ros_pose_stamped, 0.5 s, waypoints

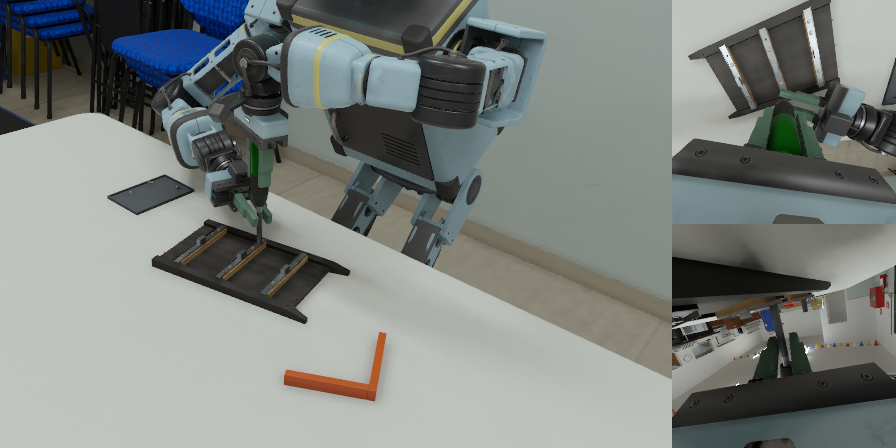R 448 28 834, 32 92 -21, -95 33 1, 17. L 454 30 921, -1 0 -100, -33 -94 0, 31. Base. Camera 1242 784 1461, -70 -51 -50, -63 77 8
right_pose: {position: {x: 0.4481, y: 0.0283, z: 0.8341}, orientation: {x: -0.449, y: 0.634, z: 0.367, w: 0.511}}
right_gripper: {position: 0.0167}
left_pose: {position: {x: 0.4541, y: 0.0296, z: 0.9208}, orientation: {x: 0.986, y: -0.169, z: -0.004, w: 0.001}}
left_gripper: {position: 0.0309}
base: {forward: 0.0000, left: 0.0000, turn_left: 0.000}

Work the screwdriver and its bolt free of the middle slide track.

right_pose: {position: {x: 0.4493, y: 0.0278, z: 0.8341}, orientation: {x: -0.450, y: 0.635, z: 0.365, w: 0.511}}
right_gripper: {position: 0.0000}
left_pose: {position: {x: 0.4544, y: 0.0295, z: 0.9224}, orientation: {x: 0.986, y: -0.169, z: 0.001, w: 0.003}}
left_gripper: {position: 0.0000}
base: {forward: 0.0000, left: 0.0001, turn_left: 0.000}
